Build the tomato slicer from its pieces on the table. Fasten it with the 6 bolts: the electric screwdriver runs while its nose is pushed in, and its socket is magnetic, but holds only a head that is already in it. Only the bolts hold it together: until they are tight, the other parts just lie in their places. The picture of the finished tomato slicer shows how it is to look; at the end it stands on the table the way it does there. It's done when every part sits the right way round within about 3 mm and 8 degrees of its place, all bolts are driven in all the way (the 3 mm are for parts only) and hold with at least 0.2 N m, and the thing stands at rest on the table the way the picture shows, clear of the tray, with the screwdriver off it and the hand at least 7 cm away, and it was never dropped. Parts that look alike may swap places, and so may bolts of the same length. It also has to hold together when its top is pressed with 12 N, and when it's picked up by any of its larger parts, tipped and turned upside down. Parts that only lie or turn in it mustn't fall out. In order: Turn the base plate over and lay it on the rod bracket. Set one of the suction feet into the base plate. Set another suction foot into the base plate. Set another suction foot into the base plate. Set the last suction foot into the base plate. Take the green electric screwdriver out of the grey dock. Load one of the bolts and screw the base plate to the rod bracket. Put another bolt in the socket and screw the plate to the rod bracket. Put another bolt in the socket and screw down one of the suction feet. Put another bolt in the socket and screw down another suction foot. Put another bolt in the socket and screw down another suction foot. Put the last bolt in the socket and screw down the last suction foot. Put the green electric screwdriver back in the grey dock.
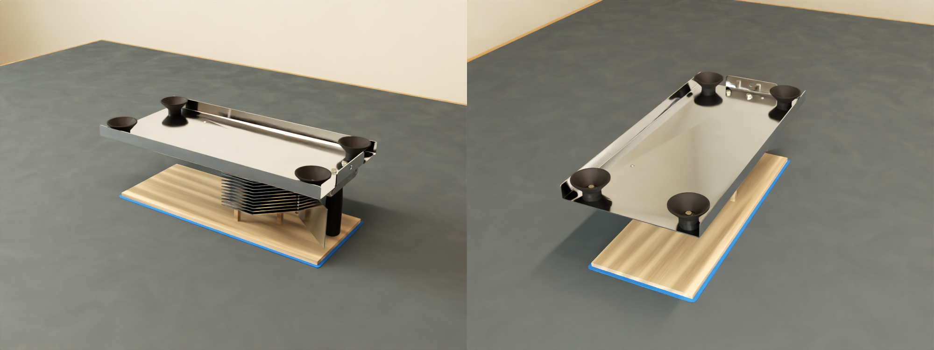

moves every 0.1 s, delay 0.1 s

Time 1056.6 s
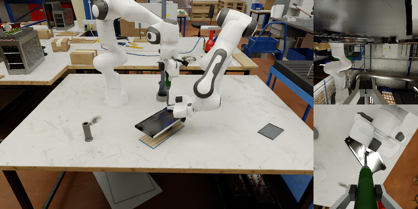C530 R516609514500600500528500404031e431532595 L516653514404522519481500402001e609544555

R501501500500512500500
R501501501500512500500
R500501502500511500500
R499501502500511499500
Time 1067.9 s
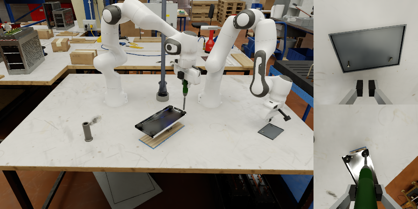C530 R542625524500600500550500413031e445537586 L677685522494600498415494448010e635543575

L524506502498503494500
L513504501499502496500
L505502500
hold
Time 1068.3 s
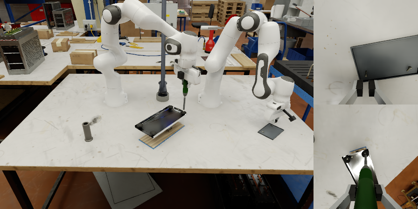C530 R542625524500600500550500413031e445537586 L686687522502600496412500452010e639546573

hold
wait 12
R500501500
R500504501
R500506501
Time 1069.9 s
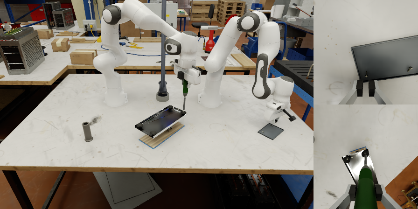C530 R542625524500600500550500413031e446537586 L686687522502600496412500452010e639546573

R500505501
R500505501
R500505501
R499505500
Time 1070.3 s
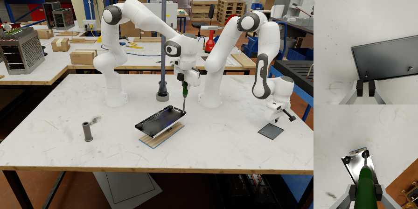C530 R542628525500600500550500413031e446537586 L686687522502600496412500452010e639546573

R499505500
R499504500
R500503501
hold
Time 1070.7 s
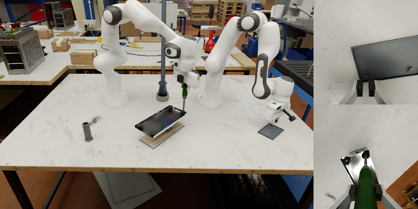C530 R541630525500600500550500413031e447537585 L686687522502600496412500452010e639546573

R500501500
R500501500
R500501500
R500501500
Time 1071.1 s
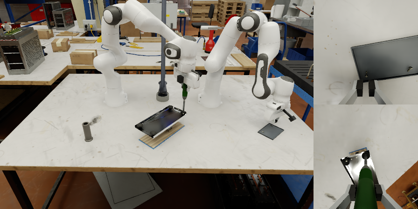C530 R542631525500600500550500413031e447537585 L686687522502600496412500452010e639546573

R500501500
R500501501
hold
hold
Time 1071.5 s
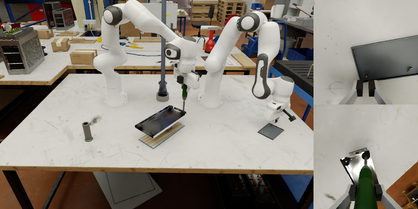C530 R542632525500600500550500413031e447538585 L686687522502600496412500452010e639546573

R500499499
R499499499
R499500499
hold
R500501500
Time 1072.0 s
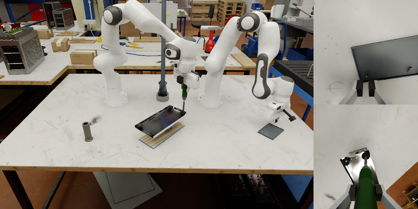C530 R541632525500600500550500413031e447538585 L686687522502600496412500452010e639546573

R500501500
R500501500
R500502500
hold
R500499500
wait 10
R500499499
R501500500
R501500501
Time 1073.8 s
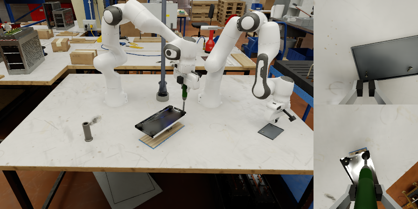C530 R541632525500600500550500413031e447538585 L686687522502600496412500452010e639546573

R499500501
R498499500
R500500499
R501500499
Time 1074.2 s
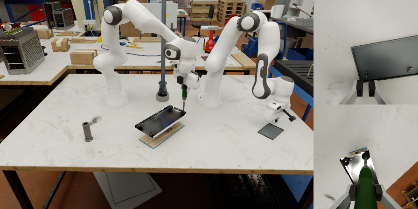C530 R541632525500600500550500413031e447538585 L686687522502600496412500452010e639546573

R501499501
R499499502
R499499500
R499500498501500500500
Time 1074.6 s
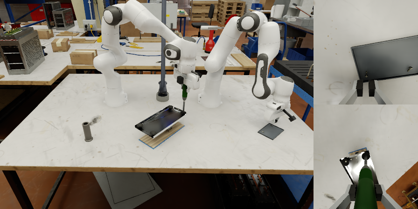C530 R541632525500600500550500413031e447538585 L686687522502600496412500452010e639546573

R501500499
hold
R500500502
R498500501
